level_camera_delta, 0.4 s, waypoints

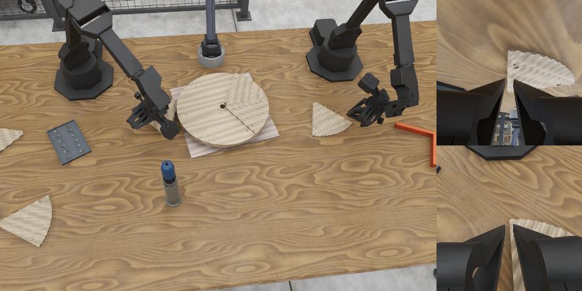R -239 946 742, -47 77 44, 64 -5 76, 10. L 458 937 747, -48 77 41, -65 0 -76, 10. Camera 1744, 2 84 55, 100 -2 0

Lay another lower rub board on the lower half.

R501519501500500500500 L500500500500500500500
